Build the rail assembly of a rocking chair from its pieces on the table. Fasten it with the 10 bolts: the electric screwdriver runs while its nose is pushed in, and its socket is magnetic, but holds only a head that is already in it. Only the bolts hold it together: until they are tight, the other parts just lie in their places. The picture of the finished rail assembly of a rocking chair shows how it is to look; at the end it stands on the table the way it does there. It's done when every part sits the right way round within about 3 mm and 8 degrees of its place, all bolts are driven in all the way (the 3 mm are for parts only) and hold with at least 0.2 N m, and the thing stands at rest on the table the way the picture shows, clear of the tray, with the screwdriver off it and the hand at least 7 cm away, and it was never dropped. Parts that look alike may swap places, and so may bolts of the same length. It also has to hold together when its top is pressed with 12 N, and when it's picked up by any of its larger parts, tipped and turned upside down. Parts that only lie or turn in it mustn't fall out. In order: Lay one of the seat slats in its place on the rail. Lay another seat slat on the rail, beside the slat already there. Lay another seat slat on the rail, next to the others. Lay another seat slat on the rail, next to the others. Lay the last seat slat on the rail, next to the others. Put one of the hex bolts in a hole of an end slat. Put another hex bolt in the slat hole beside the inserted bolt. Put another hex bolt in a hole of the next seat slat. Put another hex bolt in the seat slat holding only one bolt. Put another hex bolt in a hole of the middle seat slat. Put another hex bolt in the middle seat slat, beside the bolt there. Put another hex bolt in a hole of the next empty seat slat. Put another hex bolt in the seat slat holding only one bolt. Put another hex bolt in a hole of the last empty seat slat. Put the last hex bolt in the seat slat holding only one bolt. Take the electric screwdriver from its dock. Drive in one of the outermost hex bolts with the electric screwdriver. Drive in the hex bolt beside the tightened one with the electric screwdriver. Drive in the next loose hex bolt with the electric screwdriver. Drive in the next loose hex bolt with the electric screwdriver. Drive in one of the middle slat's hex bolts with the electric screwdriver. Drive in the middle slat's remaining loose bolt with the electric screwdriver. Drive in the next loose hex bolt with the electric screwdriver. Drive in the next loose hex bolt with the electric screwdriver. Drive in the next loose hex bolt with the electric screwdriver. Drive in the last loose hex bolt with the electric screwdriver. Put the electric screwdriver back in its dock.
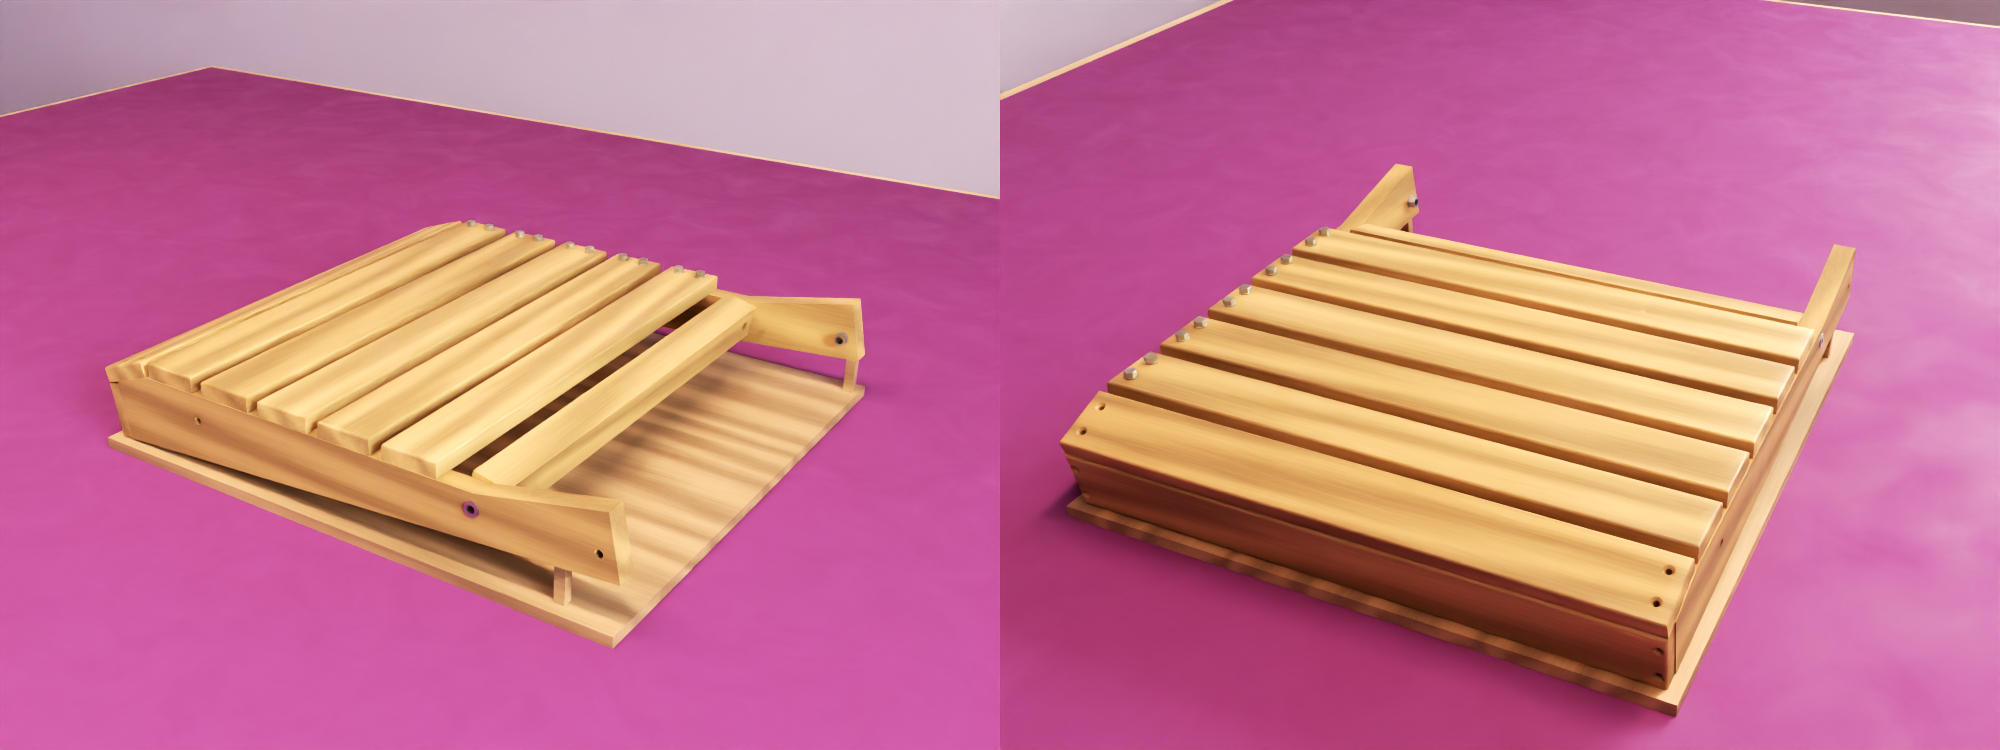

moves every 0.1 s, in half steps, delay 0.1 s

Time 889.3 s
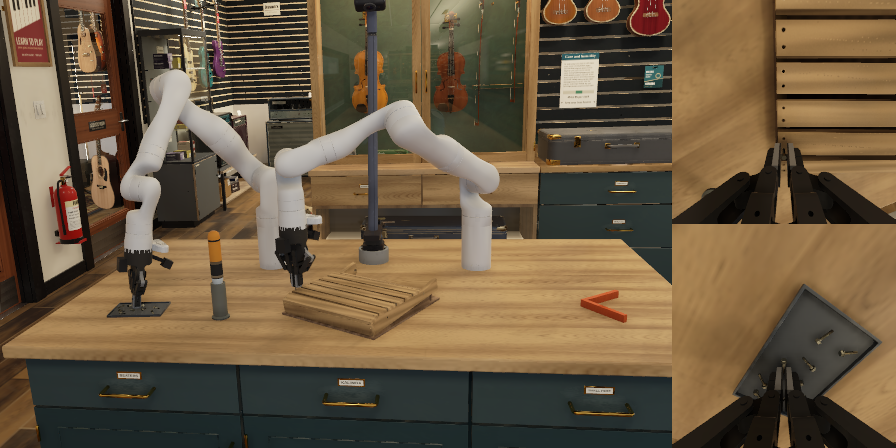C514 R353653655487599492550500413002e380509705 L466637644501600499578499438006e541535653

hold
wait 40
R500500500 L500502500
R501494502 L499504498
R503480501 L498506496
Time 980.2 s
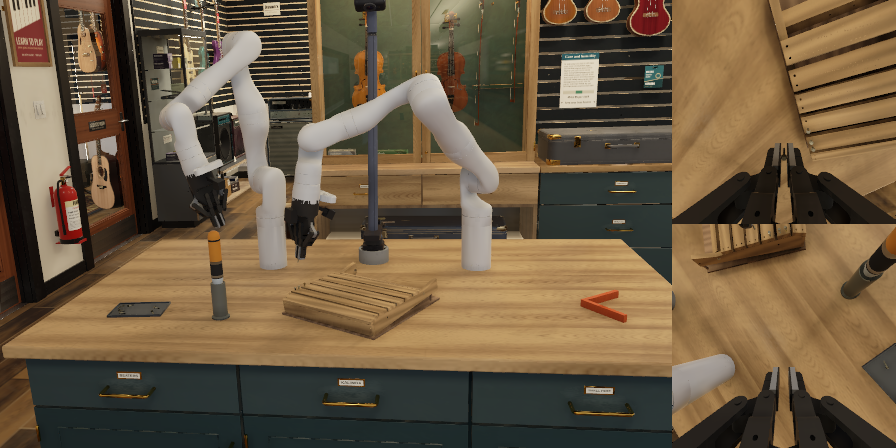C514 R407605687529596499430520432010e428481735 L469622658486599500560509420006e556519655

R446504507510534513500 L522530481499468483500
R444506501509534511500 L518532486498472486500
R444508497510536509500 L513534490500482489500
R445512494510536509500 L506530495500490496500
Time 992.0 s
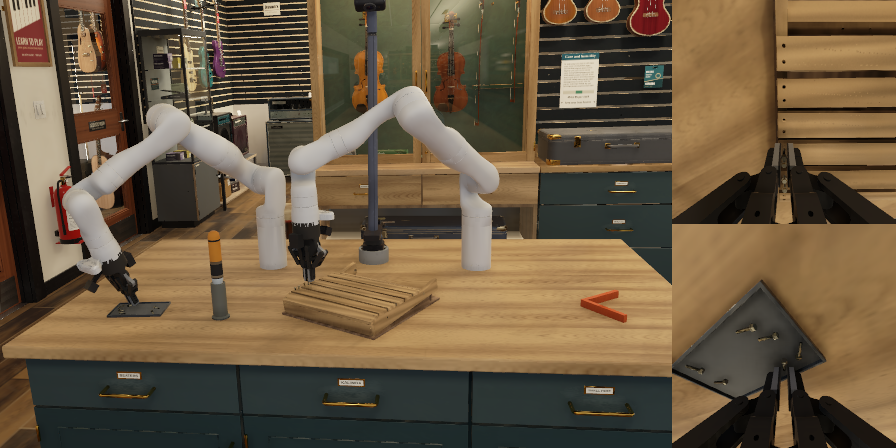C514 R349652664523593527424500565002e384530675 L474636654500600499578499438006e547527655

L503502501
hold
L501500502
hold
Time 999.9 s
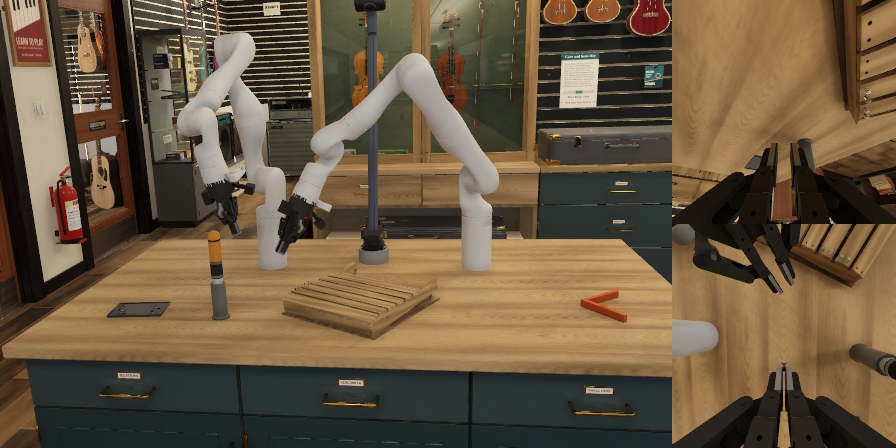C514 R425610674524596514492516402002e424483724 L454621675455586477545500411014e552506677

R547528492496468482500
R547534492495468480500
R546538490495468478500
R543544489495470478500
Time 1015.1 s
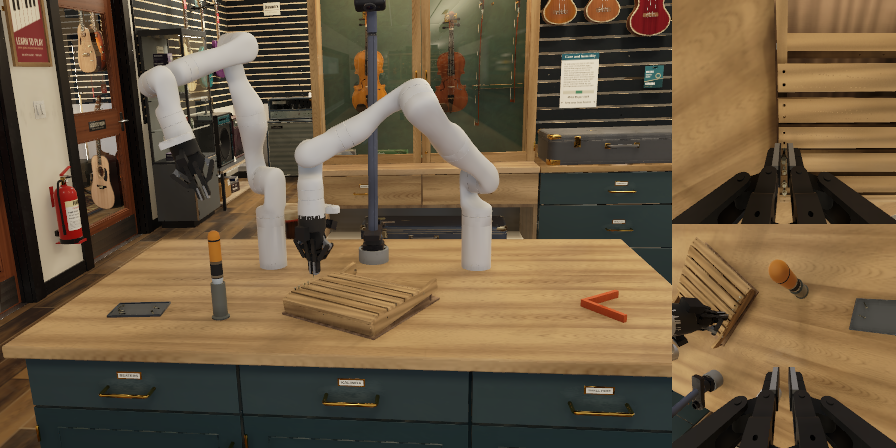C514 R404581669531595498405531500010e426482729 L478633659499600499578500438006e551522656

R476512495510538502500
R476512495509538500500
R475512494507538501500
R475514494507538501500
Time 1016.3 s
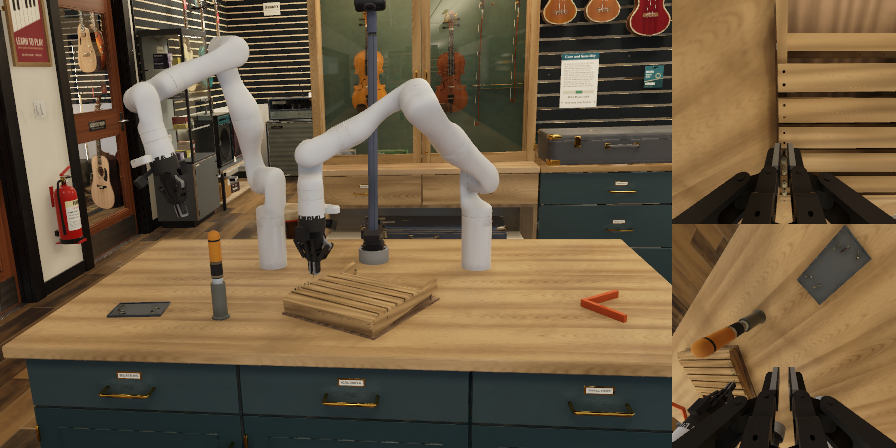C514 R389592664526596492442522578010e420485720 L478633659499600499578500438006e551522656

R475538489508538499500
R477540488508538499500
R476546491508538499500
R475550489508536499500
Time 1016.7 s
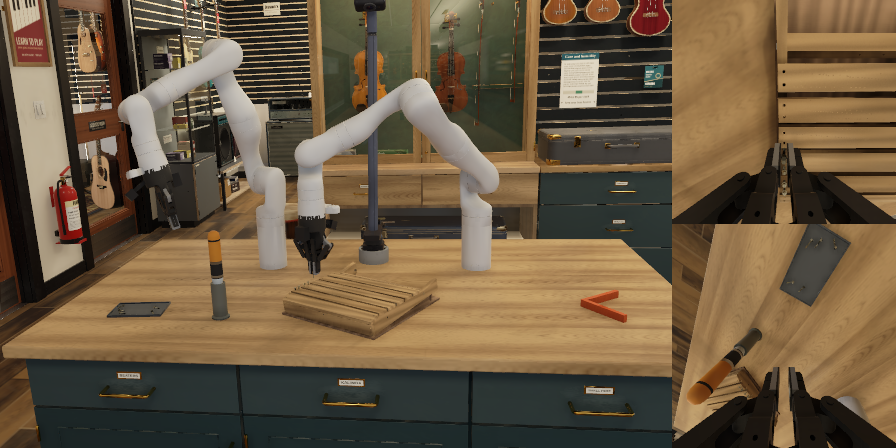C514 R385600662525596491463518591010e417487716 L478633659499600499578500438006e551522656

R475558489508536499500
R477562488508538499500
R480562489508538499500
R478570490508538499500
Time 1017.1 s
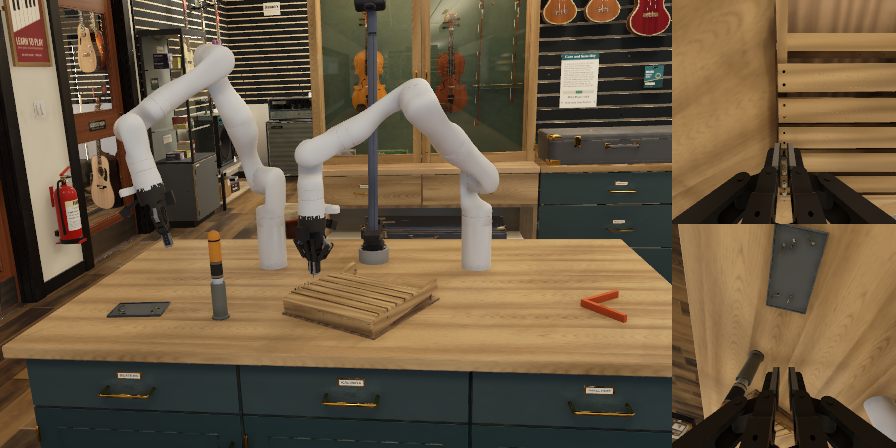C514 R380612660524597491490512599010e412491708 L478633659499600499578500438006e551522656

R478580490508538499500
R475590487507538497500
R473596484507538497500
R474594485508536499500
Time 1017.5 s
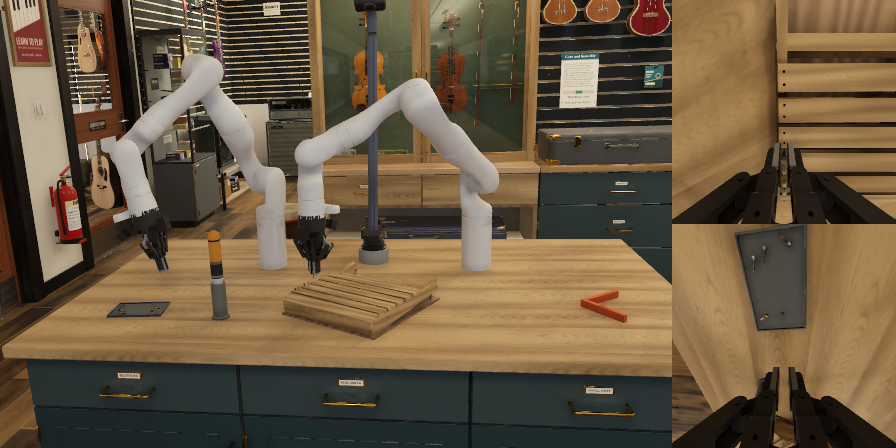C514 R376629657524597490517506598010e405498698 L478633659499600499578500438006e551522656

R479586487508532499500
R487564490505524498500
R493542494502516499500
R496516495501508502500
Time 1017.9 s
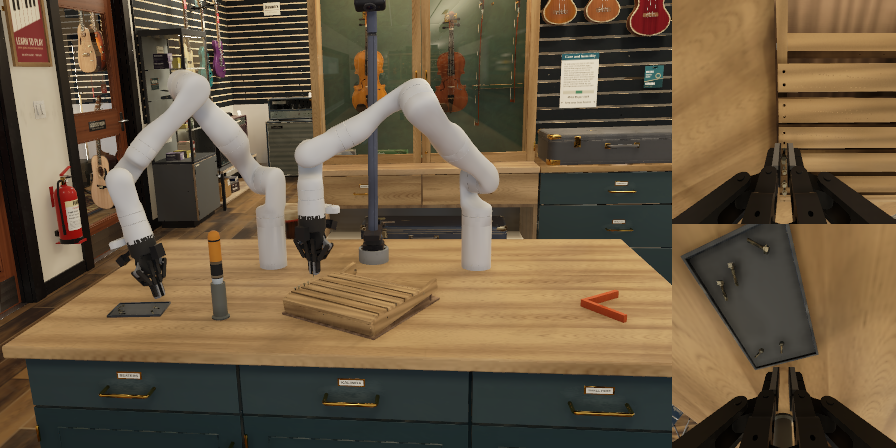C514 R372646654524597490538500592010e397509687 L478633659499600499578500438006e551522656

hold
hold
R500500500
hold
hold
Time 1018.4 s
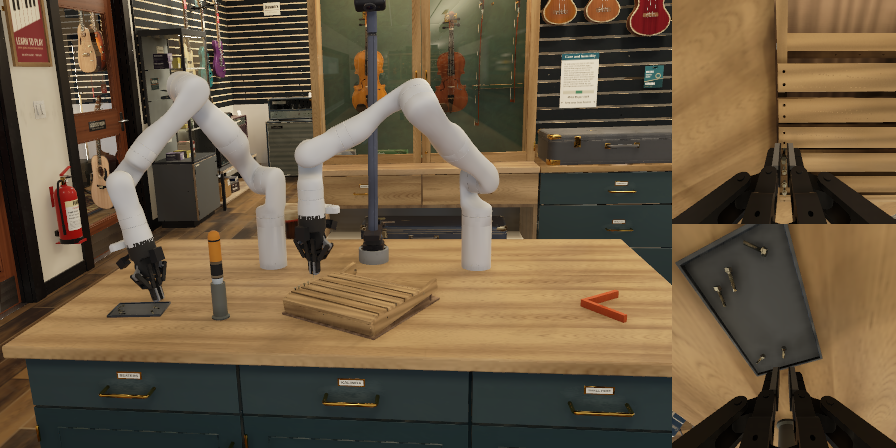C514 R372647654523597491539500592010e397510686 L478633659499600499578500438006e551522656

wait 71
R500502500 L500502500
R500510500 L500506500501500502500
R500518500 L501510502502500504500
R500520500 L503510501502500504500
R500514500 L501508502503500503500
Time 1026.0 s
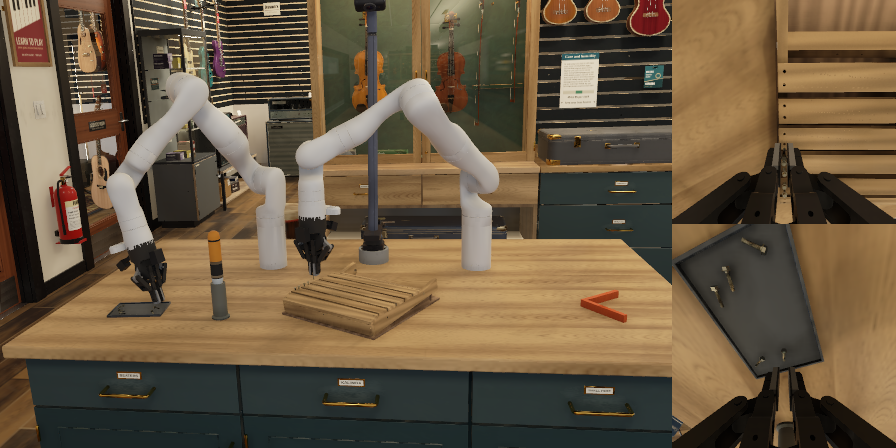C514 R372649654523597491539499592010e396511685 L478634659498600499578501438006e552522655

R500510500 L500506500
R500508500 L501506497
R500506500 L500504500
R500506500 L502504499
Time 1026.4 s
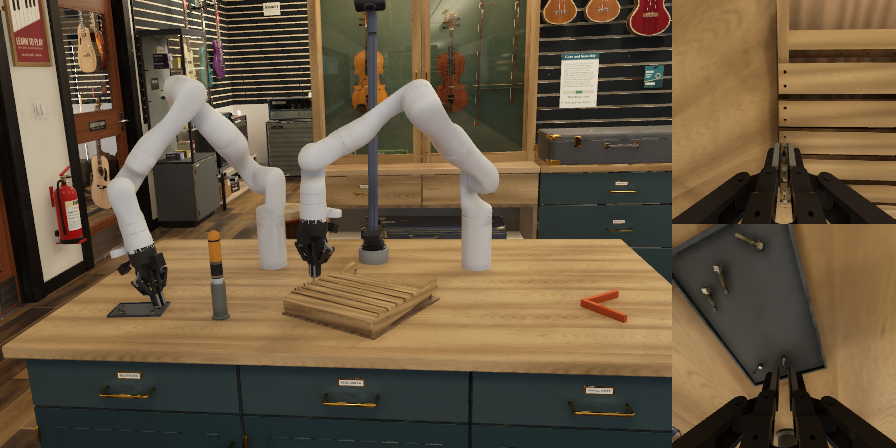C514 R372651654523597491539499592010e395512684 L478636659497600501578503438006e552523654

R500506500
R500506500 L501502502
R498504501 L500502500
R500502500500500500490 L498502501
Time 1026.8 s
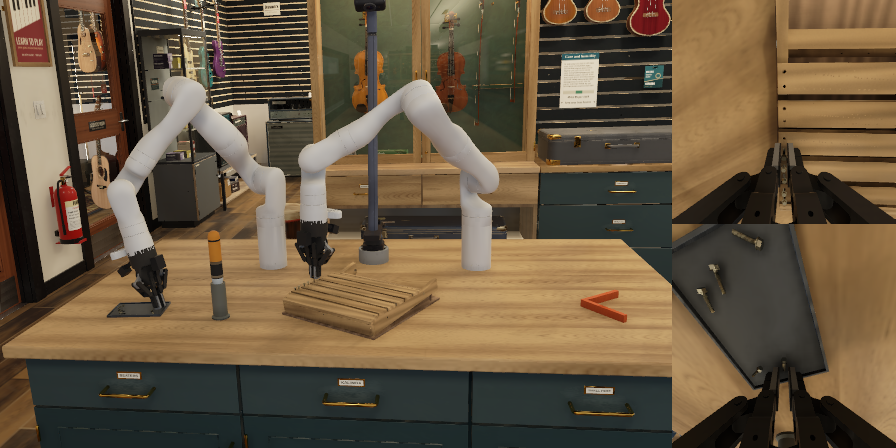C514 R372652654523597491539499592010e394513684 L478636659497600501578503438006e552523654

R500502500 L499502498
L499502498
L501502497
R501502502
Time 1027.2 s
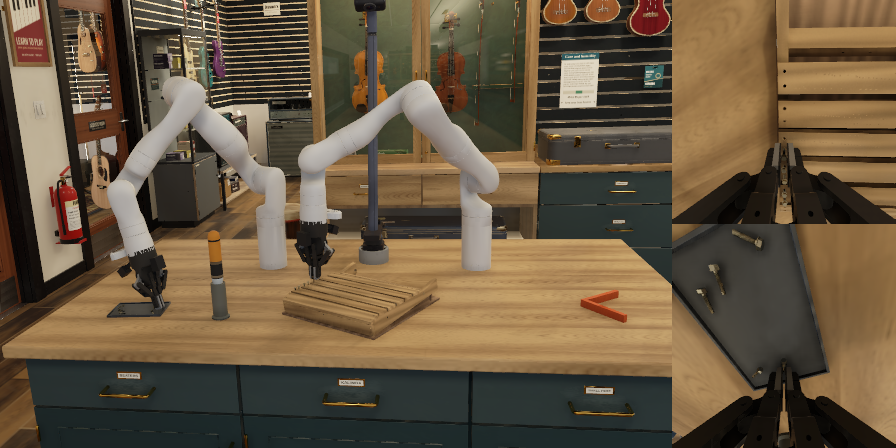C514 R372653654523597490539500592002e394513684 L478637659497600501578503438006e552523654

L503500501
hold
L500502500
hold
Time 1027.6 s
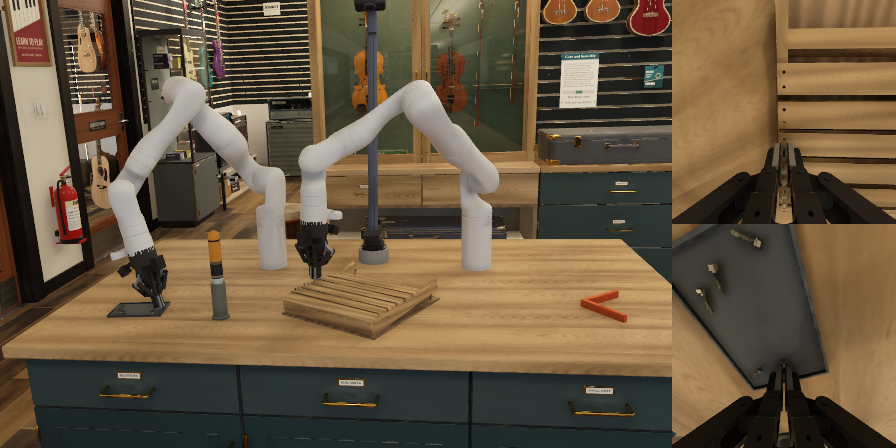C514 R372653654523597490539500592002e394513684 L478637659497600501578503438006e552523654

hold
hold
hold
hold
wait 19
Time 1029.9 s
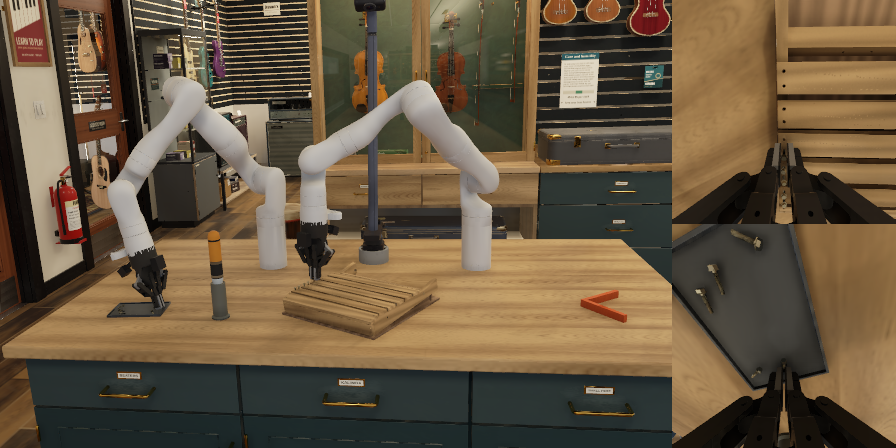C514 R372653654523597491539500592002e394513684 L478637659497600501578503438006e552524654

hold
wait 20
R500494500 L500502500
R500484500 L500504500
R500460500498496501500 L500506500
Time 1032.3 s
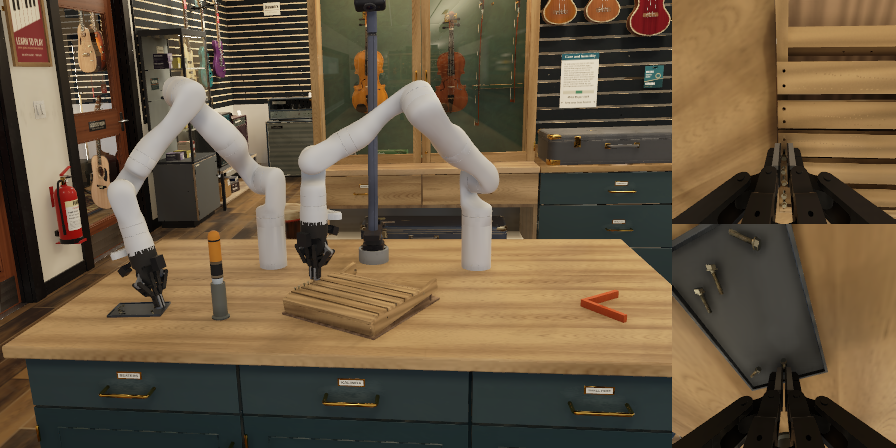C514 R372651654523597491539499592002e395512685 L478637659497600501578503438006e552524654

R503440503498492501500 L498506501500500500508
R510428513494482501500
R519430527494470501500
R522434534492464501500
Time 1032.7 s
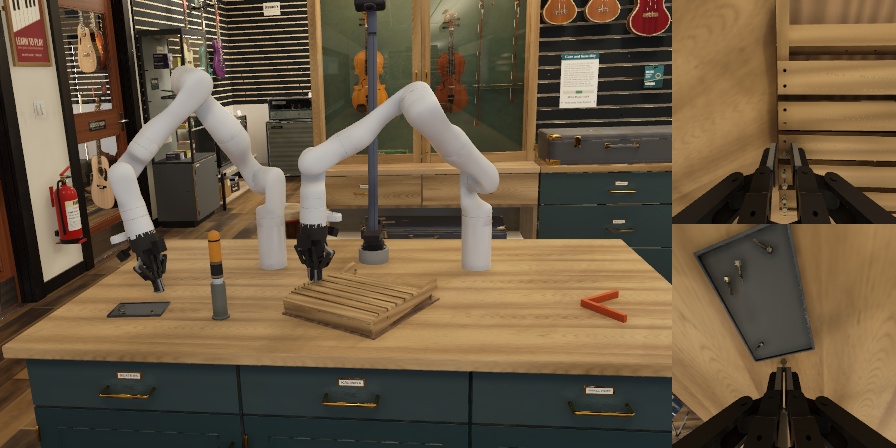C514 R374638657524597490527503596002e400503692 L478638659497600501578503438014e551524654

R524438533491462504500
R525444532490462502500
R526450530490460502500
R523456527492462501500 L500498500
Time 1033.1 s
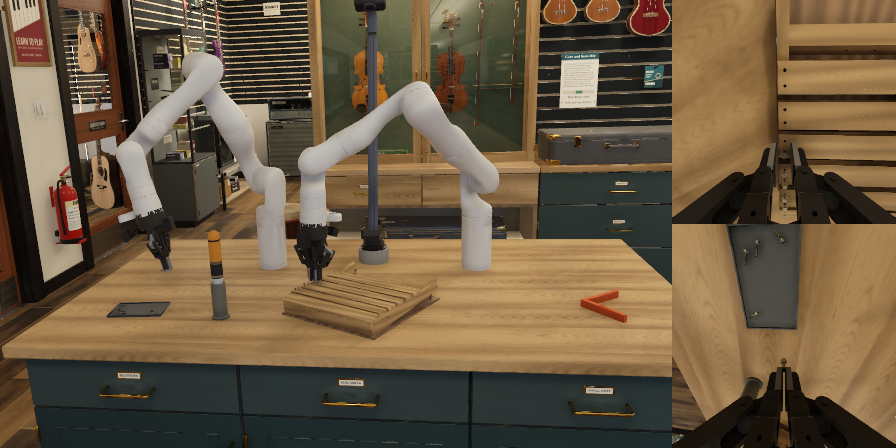C514 R379626664524597489499511599002e406494704 L478638659497600501578503438014e551524654

R525460526492462501500 L502494499
R528462525492462501500 L500486500
R528466525490462502500 L500478500
R528468523489462500500 L496466502499504503500
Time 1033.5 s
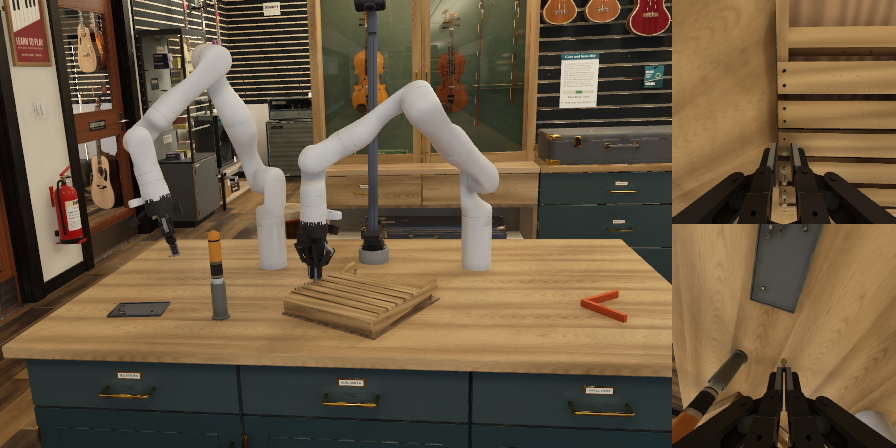C514 R384619669525596490475517595002e410491711 L478636659497600501578503438014e552524654

R525472522489462500500 L493454503500510504500
R527476521489462500500 L484460507500520509500
R529480520489462500500 L479480512499528513500
R529480520489462500500 L477492512498532516500
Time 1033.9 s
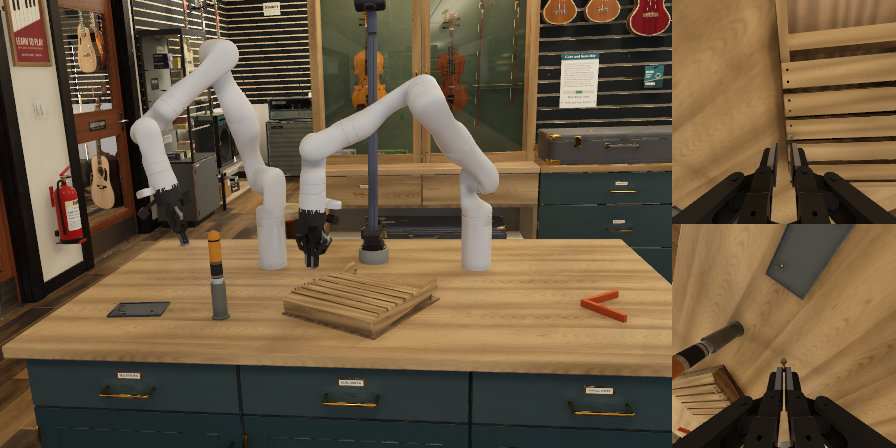C514 R390613674527596489446524581002e415486720 L475628661491600501569507428014e556520655

R528484518489462500500 L474490511497534517500
R529486516489462500500 L473490514497534517500
R532488517489464500500 L474494516497532517500
R531490515489464500500 L474494511497532517500
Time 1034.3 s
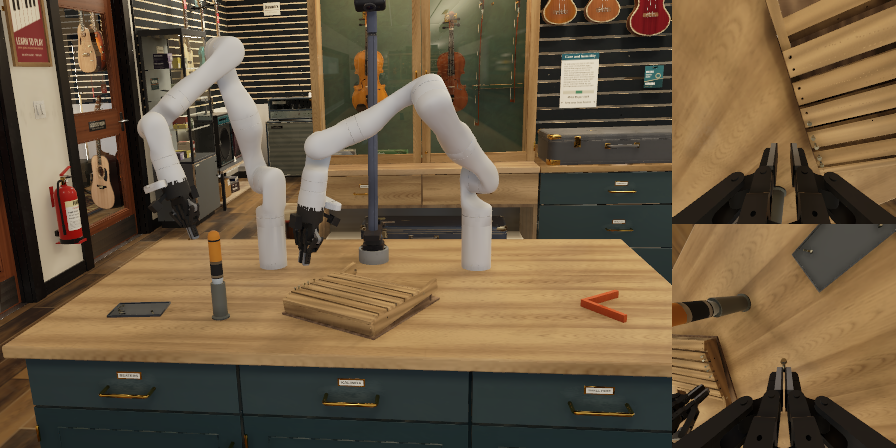C514 R395610678529595490426530561002e418484725 L469626664479598502548512413014e559520652

R528492514488462499500 L475494513495532518500
R529492511488462499500 L475492513493532518500
R529492511488464499500 L474492516493532518500
R530494508488464499500 L473492514492530517500
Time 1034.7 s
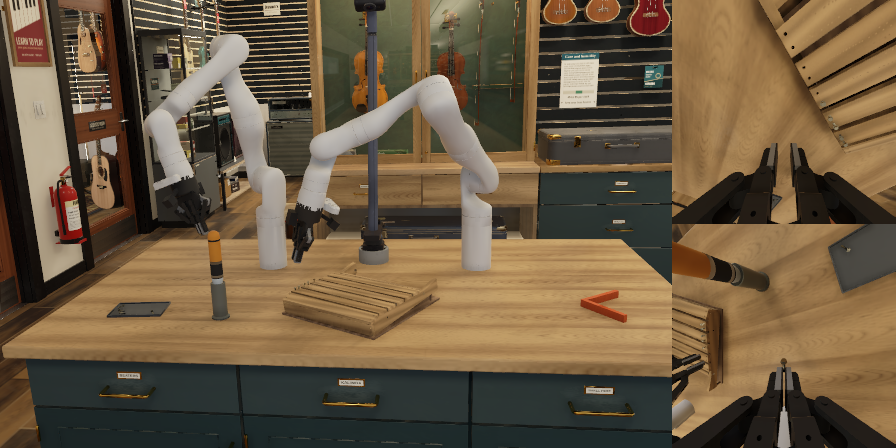C514 R400608680532594490414534539002e420483728 L465625666469595504528513405014e562521650

R530494508487462499500 L473492514490530517500
R531494506486462498500 L474492516488530518500
R531496506486464498500 L474490516488530518500
R531498506486464498500 L475492513490528517500
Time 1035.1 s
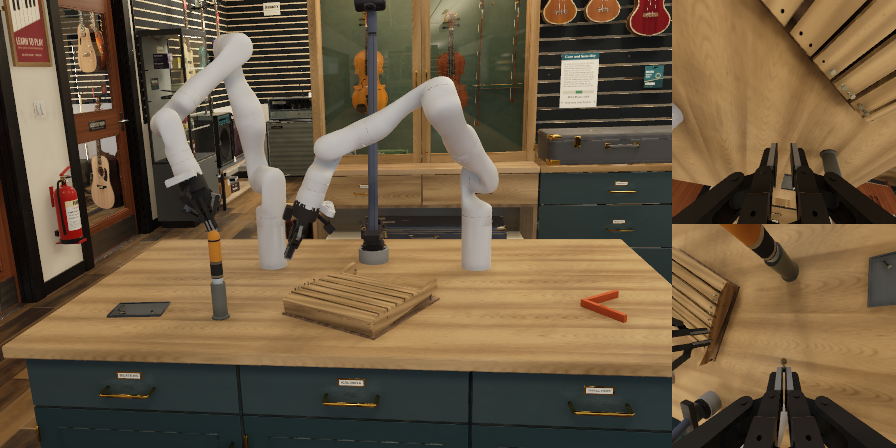C514 R407607681536593490408537511002e422482731 L459623670458591505504508400014e564522648

R533496505486464498500 L478494510489526516500
R533498505486464498500 L484496507492520512500
R532500503484464498500 L488496508495512509500
R531502501483464497500 L496500500497504503500
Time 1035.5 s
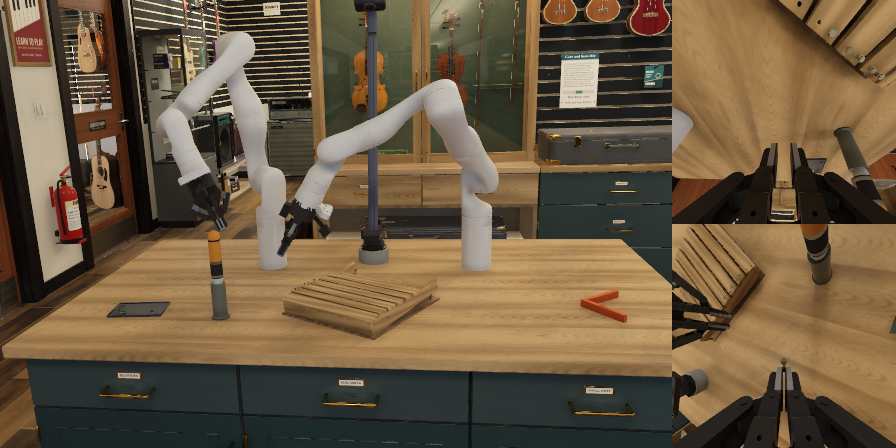C514 R413607682539591490409537482002e424482733 L455622672450586507487501401014e565524646

R533502501485464496500
R534506498485464496500
R532508494483464497500
R532512494481466497500
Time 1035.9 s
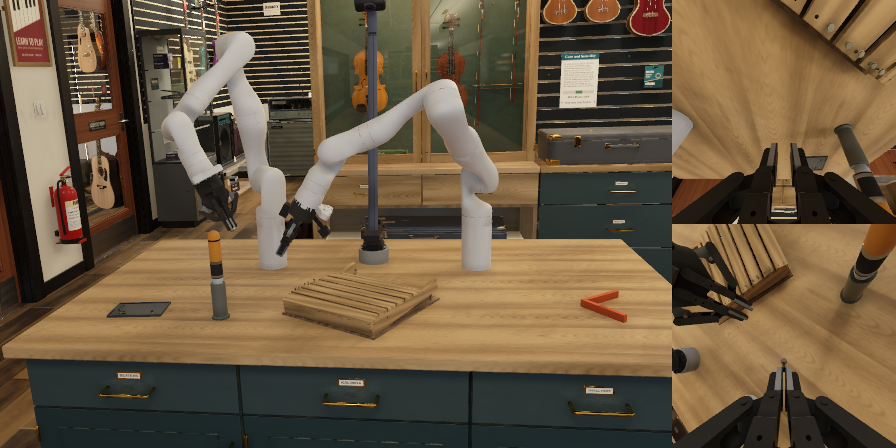C514 R420608681544589491418535454002e424482733 L455622672450586507486500401014e565524646

R532514494481466497500
R534516493480466496500
R536518493482466495500
R535522491480466496500
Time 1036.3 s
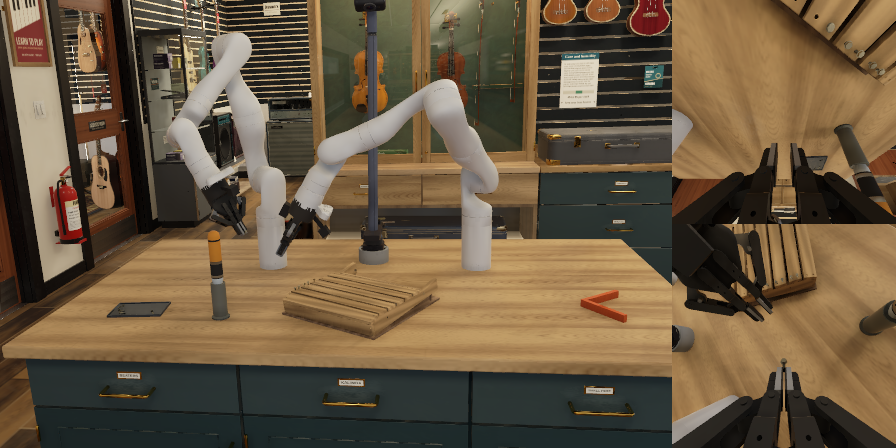C514 R427611680549587491434529431002e421483731 L455622672450586507486500401014e565524646

R535526491480466496500
R535530491480466496500
R536532488478468495500
R536538488478468495500
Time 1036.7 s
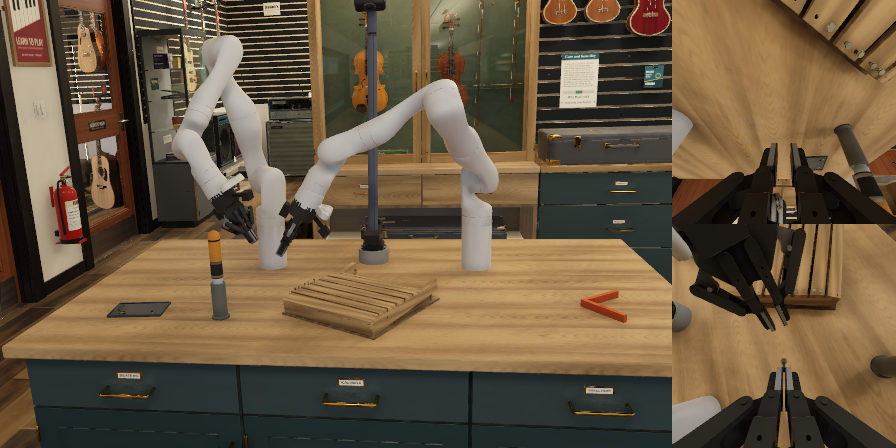C514 R435617677554584491455520413002e415485727 L455622672450586507486500401014e565524646

R538544487478468495500
R536546486479470496500e440530463
R536544486480474496500
R526534489483480497500
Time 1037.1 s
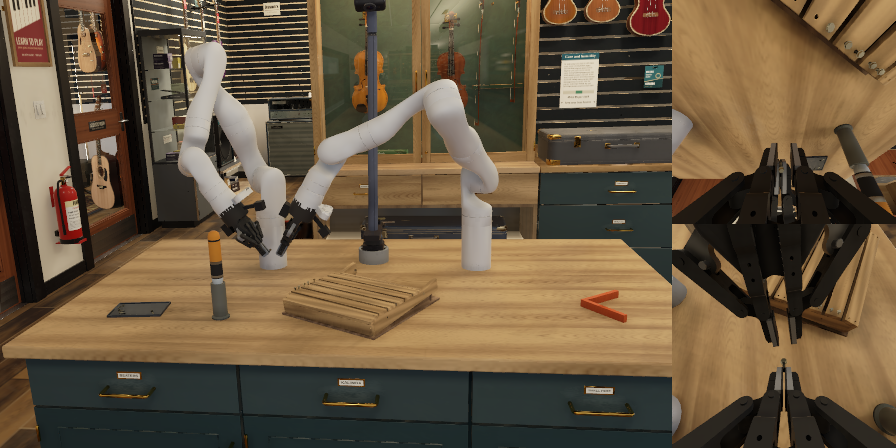C514 R444627673559580492479506402002e401492717 L455622672450586507486500401014e565524646

R517522494490486498500
R507508497495494498500
R502502499
hold
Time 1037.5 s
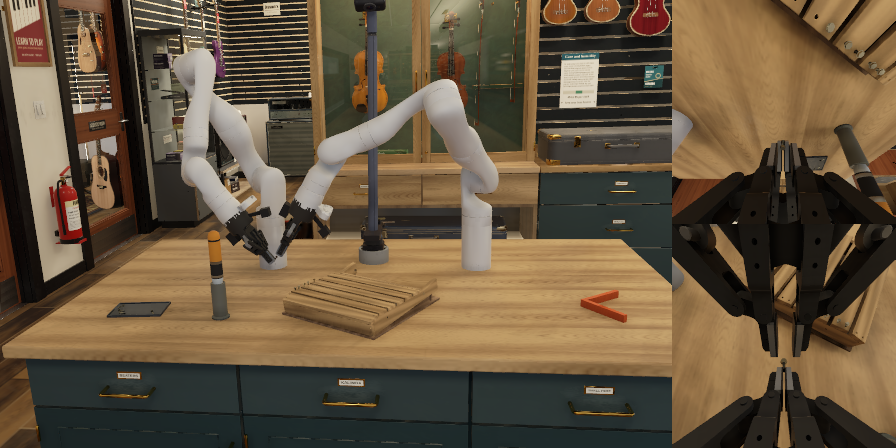C514 R446630672561579492485501401002e397495714 L455622672450586507486500401014e565524646

hold
R500500500501500502500
hold
hold
